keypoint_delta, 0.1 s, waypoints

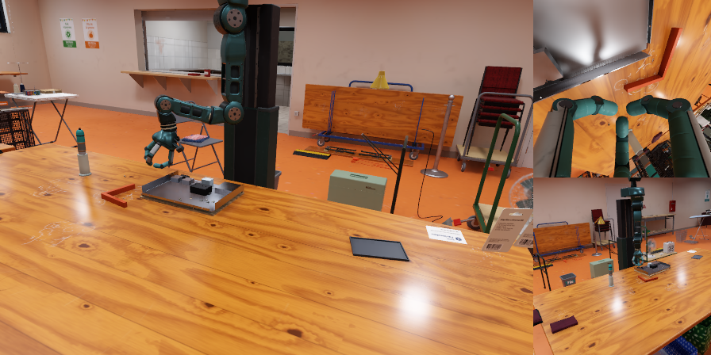R -429 407 1219, -48 84 -25, -77 -54 -33, 15, tips 0 -16 137, 14 8 136, -14 8 137. Base. Camera 494, 2 34 94, 100 -5 0

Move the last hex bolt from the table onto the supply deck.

R457497523504502507525512489t500500500i500500500m500500500 B500500500
